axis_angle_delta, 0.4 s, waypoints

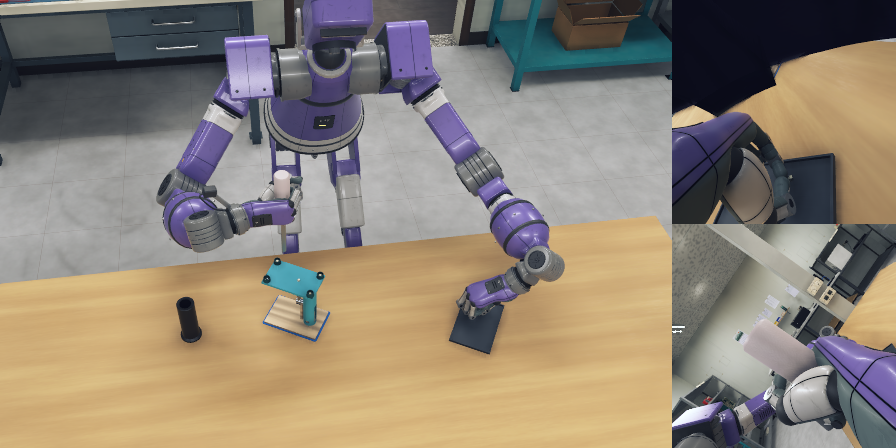R 401 -119 341, -81 58 4, 58 81 2, 0, tips 35 63 103, 20 37 69, 6 36 68, -9 32 63. L 558 278 7, -1 -11 -99, 3 99 -11, 0, tips 18 -40 105, 20 -54 106, 7 -44 67, -10 -42 60. Base. Camera 1502 -246 1362, -68 13 -72, 17 99 3

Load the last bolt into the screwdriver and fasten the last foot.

right position: 1.0 7.4 1.4; rotation: 0.89 0.44 -0.15 1.4; thumb: -0.1 0.2 -0.1; index: 0.1 0.9 -1.3; middle: -0.1 1.0 -1.1; ring: -0.1 0.9 -0.8
left position: -1.4 -2.5 3.6; rotation: -0.61 0.25 0.75 19.2; thumb: 0.1 -0.4 -0.1; index: 0.0 0.4 -0.2; middle: 0.0 0.0 -0.2; ring: 0.0 0.0 -0.1
base: 0.0 0.0 0.0
